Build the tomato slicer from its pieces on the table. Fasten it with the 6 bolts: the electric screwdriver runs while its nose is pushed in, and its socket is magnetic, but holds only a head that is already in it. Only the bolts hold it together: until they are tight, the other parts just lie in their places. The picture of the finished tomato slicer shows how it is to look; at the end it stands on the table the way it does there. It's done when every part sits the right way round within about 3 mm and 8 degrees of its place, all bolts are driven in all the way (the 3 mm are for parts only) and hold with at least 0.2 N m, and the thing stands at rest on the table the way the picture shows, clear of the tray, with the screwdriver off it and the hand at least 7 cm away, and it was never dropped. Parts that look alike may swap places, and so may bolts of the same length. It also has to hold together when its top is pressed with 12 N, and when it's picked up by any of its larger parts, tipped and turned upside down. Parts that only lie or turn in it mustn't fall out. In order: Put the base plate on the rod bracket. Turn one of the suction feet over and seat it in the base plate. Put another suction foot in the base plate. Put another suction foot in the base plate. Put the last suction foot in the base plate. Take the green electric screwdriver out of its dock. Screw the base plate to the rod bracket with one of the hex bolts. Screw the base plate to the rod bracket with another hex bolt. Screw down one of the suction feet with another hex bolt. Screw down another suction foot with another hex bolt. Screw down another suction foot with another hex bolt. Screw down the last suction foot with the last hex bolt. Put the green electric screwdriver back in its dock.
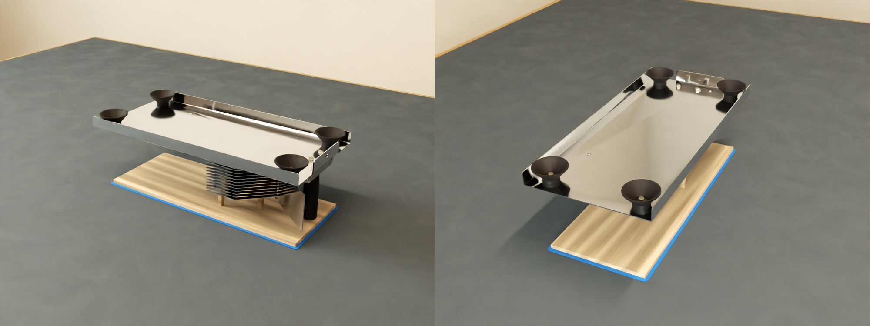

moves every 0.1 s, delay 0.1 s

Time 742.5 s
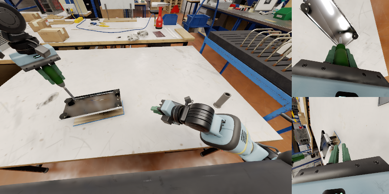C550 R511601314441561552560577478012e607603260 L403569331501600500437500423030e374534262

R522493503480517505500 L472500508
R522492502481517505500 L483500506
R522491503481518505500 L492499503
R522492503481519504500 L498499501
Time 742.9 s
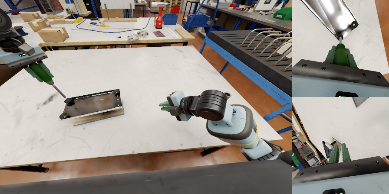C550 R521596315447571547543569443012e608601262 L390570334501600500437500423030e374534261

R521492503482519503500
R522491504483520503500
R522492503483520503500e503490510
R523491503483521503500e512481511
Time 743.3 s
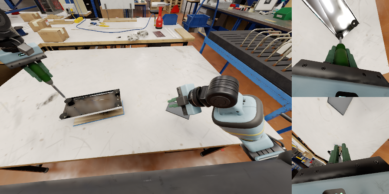C550 R531593317456580540518551416012e607598266 L389570334500600500437500423030e374534261

R522491503484521502500e518474511
R521491503485522501500e519471511
R521491502486522501500e518471509
R522490502486523501500e518470507
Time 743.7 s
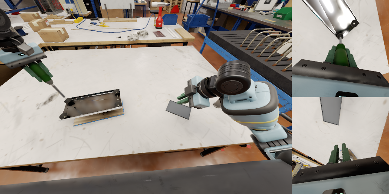C550 R540589318465588532487529405012e613588271 L389569334500600500437500423030e374534261

R523490503486523500500e517469506
R525489504487523500500e517469504
R524489504488523500500e515470502
R522489504488524499500e512470502
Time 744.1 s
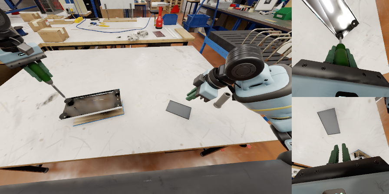C550 R552583320475594523450508414012e623571273 L389569334500600500437500423030e374534261

R521489503489525498500e510470502
R521490502489524497500e509472501
R522491502490524497500e508473500
R523491503491524497500e508474499
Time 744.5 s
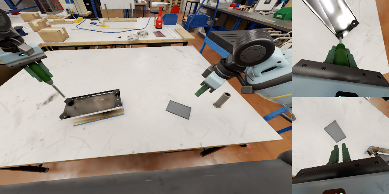C550 R560580321484598515424498435012e626562274 L389570335500600500437500423030e374534261

R523491503492525496500e506476499
R522489503493525495500e504476500
R520489502493523495500e504476499
R518492501494520496500e503479498
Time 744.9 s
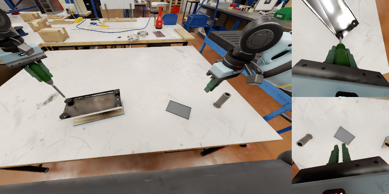C550 R570575323494600507405497468012e629551274 L389569335500600500437501423030e374534261

R514494501496514497500
R509498501497509498500e501491499
R504500501
R501499501500501500500
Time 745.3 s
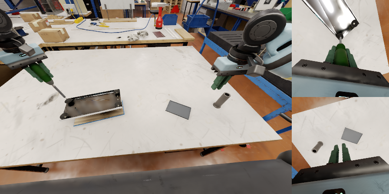C550 R576573324500600500400500491012e629545273 L389570335500600500437500423030e374534261

hold
hold
hold
hold
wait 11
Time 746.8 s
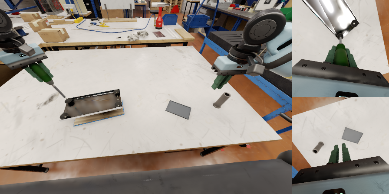C550 R577573324500600500400500492012e630544273 L389570335500600500437500423030e374534261

hold
hold
hold
hold
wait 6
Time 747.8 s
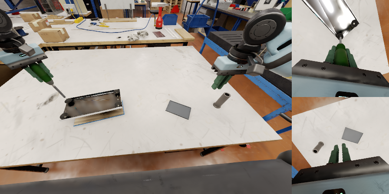C550 R577573324500600500400500492012e630544273 L389570335500600500437500423030e374534261

hold
hold
hold
hold
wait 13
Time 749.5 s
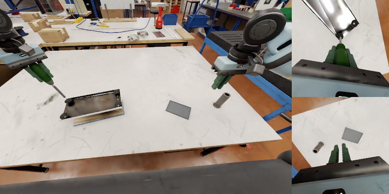C550 R577573324500600500400500492012e630544273 L389570335500600500437500423030e374534261

hold
hold
hold
hold
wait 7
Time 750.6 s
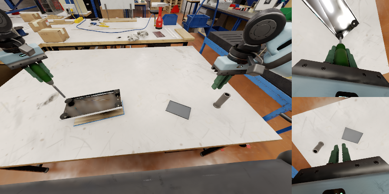C550 R577573324500600500400500492012e630544273 L389570335500600500437500423030e374534261

hold
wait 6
L500500500
L500502500
L500505500
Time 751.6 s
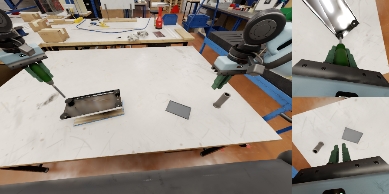C550 R577573324500600500400500492012e630544273 L389570335500600500437500423030e374534261

L500509500
L500511500
L500512500
L500510500
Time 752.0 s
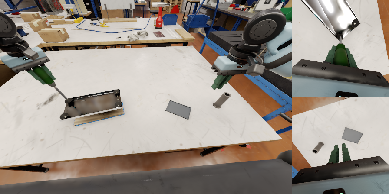C550 R577573324500600500400500492012e630544273 L389574335500600500437500423030e373536261

L500505500
L500501500
hold
hold
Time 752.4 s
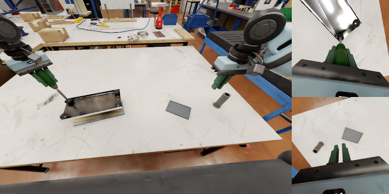C550 R577573324500600500400500492012e630544273 L389577335500600500437500423030e373537261

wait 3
L500500500
hold
L500501501
L500502501
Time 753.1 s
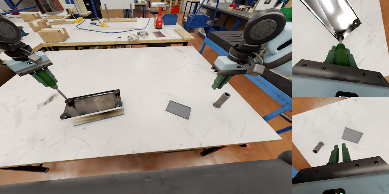C550 R577573324500600500400500492012e630544273 L389578335500600500437500423030e373537261

L500502500
L500501499
L500500500
L500499500
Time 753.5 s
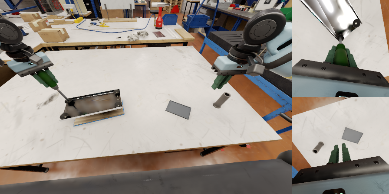C550 R577573324500600500400500492012e630544273 L389579335500600500437500423030e373538261

hold
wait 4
L501499500
L502499500
L502499501
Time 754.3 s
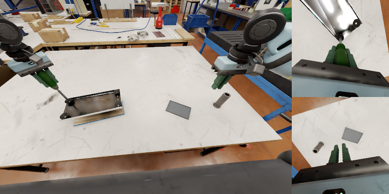C550 R577573324500600500400500492012e630544273 L389578335500600500437500423030e373538261

L500499502
L498499501
L497499500
L497499499
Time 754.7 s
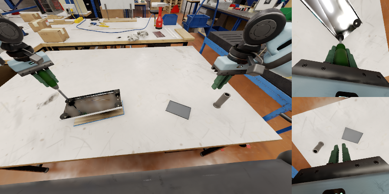C550 R577573324500600500400500492012e630544273 L389578336501600500437500423030e373538261

L498500498
L501500497
hold
L502500499
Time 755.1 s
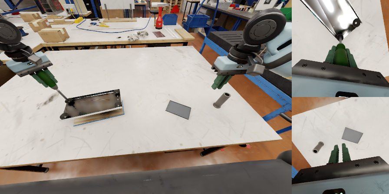C550 R577573324500600500400500492012e630544273 L389578335500600501437501423030e373538260

L502500501
hold
L500500502
hold
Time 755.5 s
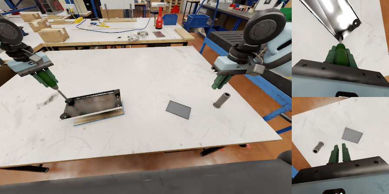C550 R577573324500600500400500492012e630544273 L389578335500600500437500423030e373538261

L499501501
L499501500
L499501499
hold
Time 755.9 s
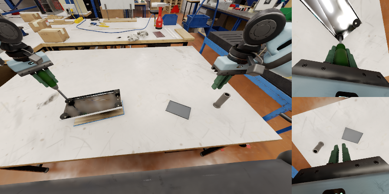C550 R577573324500600500400500492012e630544273 L389578335501600500437500423030e373538261

L500501499
L501501499
hold
L501501500
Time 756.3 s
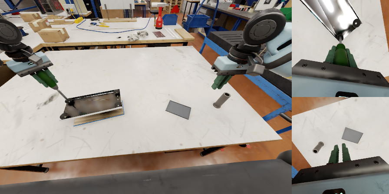C550 R577573324500600500400500492012e630544273 L389578335500600501437501423030e373538260

L500501501
hold
L499500501
hold
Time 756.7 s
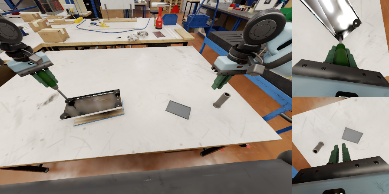C550 R577573324500600500400500492012e630544273 L389578335500600500437500423030e373538261

L499500500
L500500499
hold
L500501500
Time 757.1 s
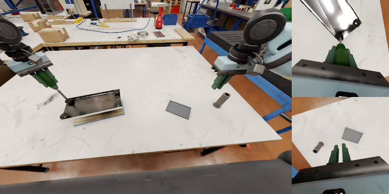C550 R577573324500600500400500492012e630544273 L389578335501600500437501423030e373538261

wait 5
L499500500
hold
L500499500
hold
L500498500
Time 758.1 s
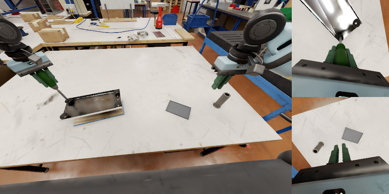C550 R577573324500600500400500492012e630544273 L389578335501600500437501423030e373538261

hold
hold
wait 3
L500500501
L501500501
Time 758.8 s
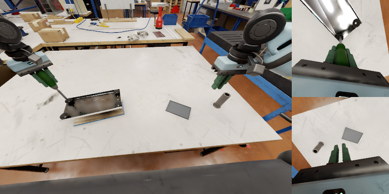C550 R577573324500600500400500492012e630544273 L389578335500600500437500423030e373538261

L501501501
L500502500
L500502499
L501500499
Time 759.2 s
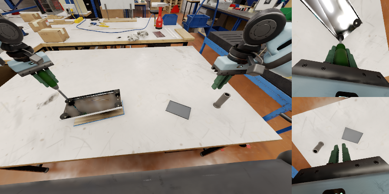C550 R577573324500600500400500492012e630544273 L389579335500600500437500423030e373538261

hold
L502499500
L501500500
L501501500
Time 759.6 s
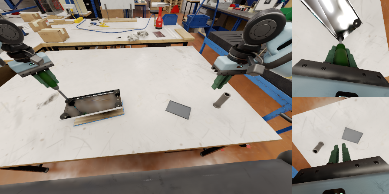C550 R577573324500600500400500492012e630544273 L390579335500600500437500423030e373538261

L500502500
hold
L499501500
L500499500
hold
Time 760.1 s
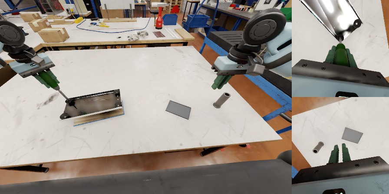C550 R577573324500600500400500492012e630544273 L390580335501600500437501423030e373539261

hold
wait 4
L499499498
L499499497
L501500498
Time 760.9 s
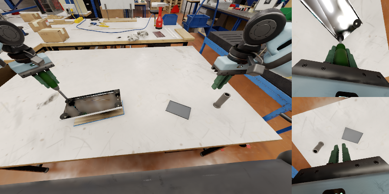C550 R577573324500600500400500492012e630544273 L389580335500600500437500423030e373538261

L502500500
L502500502
L500500503
L499500502
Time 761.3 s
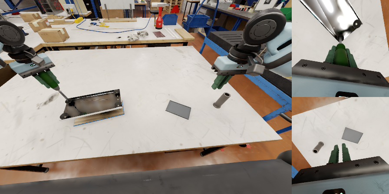C550 R577573324500600500400500492012e630544273 L390580335500600500437500423030e373539261

L498500501
L497500500
L498500499
L499500498
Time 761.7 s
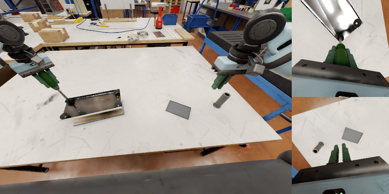C550 R577573324500600500400500492012e630544273 L389580335501600500437501423030e373539261

L500500498
L501500499
L502501500
L503501501
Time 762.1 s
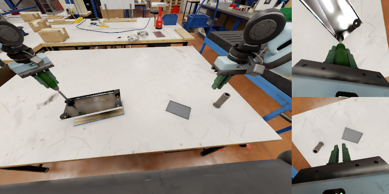C550 R577573324500600500400500492012e630544273 L389580335500600500437501423030e373539260

hold
L500501502
hold
L499501501
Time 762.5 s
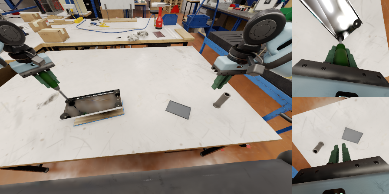C550 R577573324500600500400500492012e630544273 L390580336500600500437500423030e373539261

L498501500
hold
L499501499
L501501499
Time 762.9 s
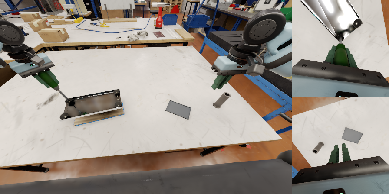C550 R577573324500600500400500492012e630544273 L389580335501600500437501423030e373539261

L501500499
hold
L501500501
hold
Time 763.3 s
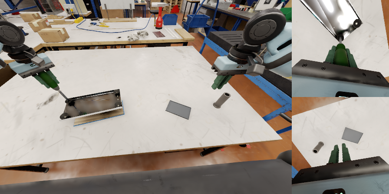C550 R577573324500600500400500492012e630544273 L389580335500600500437500423030e373539261

L500500501
L500500500
hold
hold
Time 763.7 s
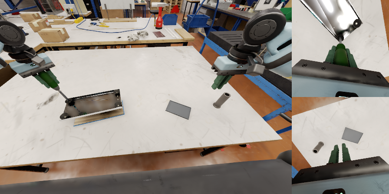C550 R577573324500600500400500492012e630544273 L390580335500600500437500423030e373539261

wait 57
L500502500
L500503500
hold
hold
hold
hold
L500504500e500506500
hold
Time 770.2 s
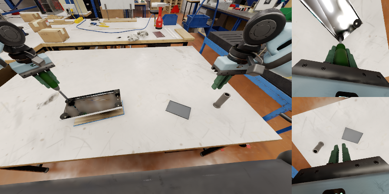C550 R577573324500600500400500492012e630544273 L389580335500600500437500423030e373539261

L500505500
hold
L500505500
hold
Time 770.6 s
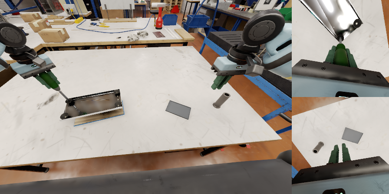C550 R577574324500600500400500492012e630544273 L389581335500600500437500423030e373541261

L500505500
L500506500
hold
hold
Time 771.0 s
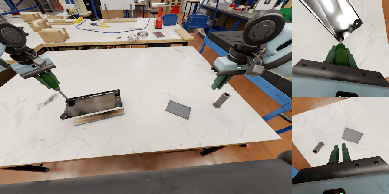C550 R577574324500600500400500492012e629544273 L389581335500600500437500423030e373541261

hold
hold
L500506500
hold
